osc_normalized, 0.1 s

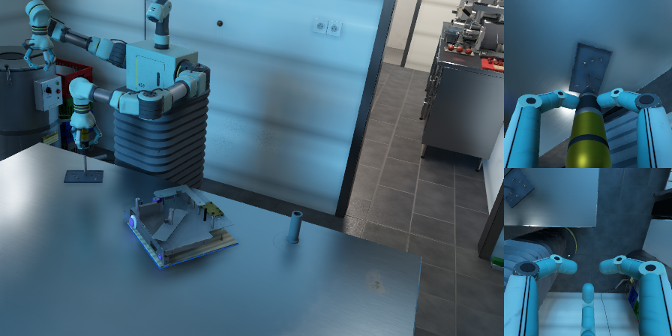R 356 -371 348, 0 0 -100, -34 -94 0, 36, tips 0 -26 133, 23 13 133, -22 13 133. L 479 -13 143, -2 0 -100, -8 -100 0, 28, tips 0 23 132, 17 -12 132, -21 -9 132. Base. Camera 1734 1353 1025, -80 -39 -46, -49 86 11

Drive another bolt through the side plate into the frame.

[0.000, 0.000, 0.000, 0.000, 0.000, 0.000, 0.49, 0.000, 0.000, 0.000, 0.000, 0.000, 0.000, 0.000, 0.000, 0.000, -0.006, -0.001, 0.000, 0.001, 0.000, 0.184, 0.81, 0.000, 0.000, 0.000, 0.000, 0.000, 0.000, 0.000, 0.000, 0.000, 0.000, 0.000, 0.000]
